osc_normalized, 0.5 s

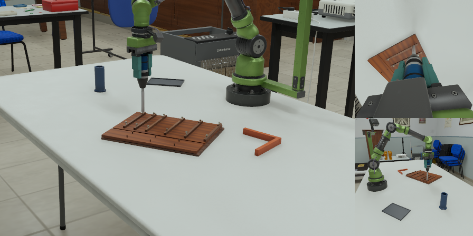R 456 -31 163, 0 1 -100, -97 -26 0, 38. Camera 1341 1396 598, -55 -76 -33, -81 58 2

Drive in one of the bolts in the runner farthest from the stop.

[0.000, 0.000, -0.020, 0.000, 0.000, 0.000, 1.00]
